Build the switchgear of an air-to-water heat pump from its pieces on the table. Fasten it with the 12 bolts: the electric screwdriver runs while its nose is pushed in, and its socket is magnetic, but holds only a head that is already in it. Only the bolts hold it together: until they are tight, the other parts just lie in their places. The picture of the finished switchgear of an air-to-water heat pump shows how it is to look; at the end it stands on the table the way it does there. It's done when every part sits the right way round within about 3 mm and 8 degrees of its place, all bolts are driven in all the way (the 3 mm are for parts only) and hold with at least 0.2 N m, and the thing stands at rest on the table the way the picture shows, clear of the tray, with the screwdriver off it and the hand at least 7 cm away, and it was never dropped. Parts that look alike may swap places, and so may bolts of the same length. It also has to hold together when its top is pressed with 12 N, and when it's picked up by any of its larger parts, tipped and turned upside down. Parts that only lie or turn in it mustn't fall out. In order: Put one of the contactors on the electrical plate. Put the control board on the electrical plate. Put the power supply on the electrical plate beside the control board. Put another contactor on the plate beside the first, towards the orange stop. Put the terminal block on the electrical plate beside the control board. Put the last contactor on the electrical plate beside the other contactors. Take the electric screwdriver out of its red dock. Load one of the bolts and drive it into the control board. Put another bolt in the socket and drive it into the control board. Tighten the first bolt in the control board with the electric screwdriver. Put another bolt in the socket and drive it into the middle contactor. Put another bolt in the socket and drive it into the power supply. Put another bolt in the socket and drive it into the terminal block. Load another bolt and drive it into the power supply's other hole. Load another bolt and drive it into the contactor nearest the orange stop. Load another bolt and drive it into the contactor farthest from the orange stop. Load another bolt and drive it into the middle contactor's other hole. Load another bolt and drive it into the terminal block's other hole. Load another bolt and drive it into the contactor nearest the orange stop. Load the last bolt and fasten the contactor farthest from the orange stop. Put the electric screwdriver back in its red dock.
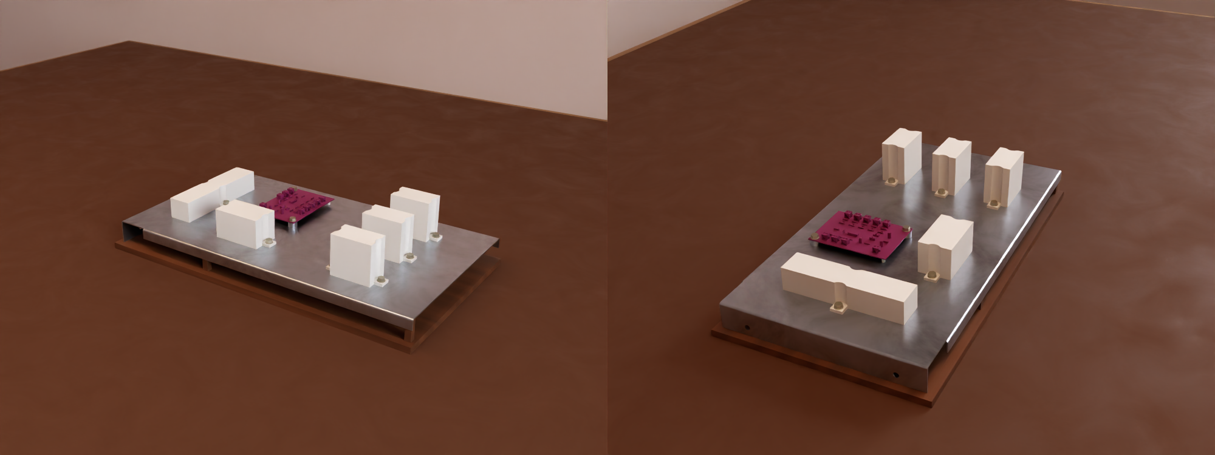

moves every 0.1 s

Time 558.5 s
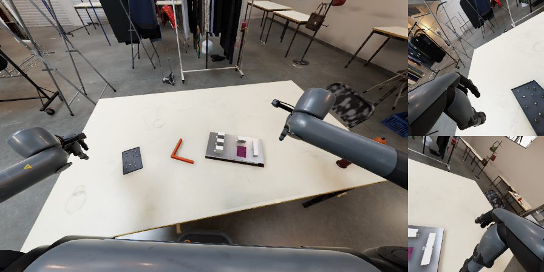C551 R585602347503600498567499574096t517488622i529604624m506606625r482606621e627563254 L375622323504600498563496422020t517479624i526429625m506456575r487460567e375553219

hold
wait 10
R503501500499500499500
R508502500497500497500
R516504501495500494500
R525508501491500490500
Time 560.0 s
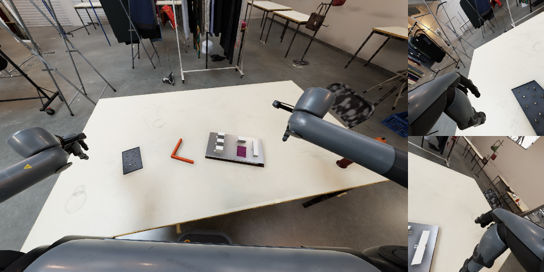C551 R590604347509599493567499574096t517488622i529604624m506607625r482607621e627562254 L375622323504600498563496422020t517479624i526429625m506456575r487460567e375553220

R534511503488500486500
R542514504486499483500
R547516504484499481500
R549517503483500481500
R549516503484500481500
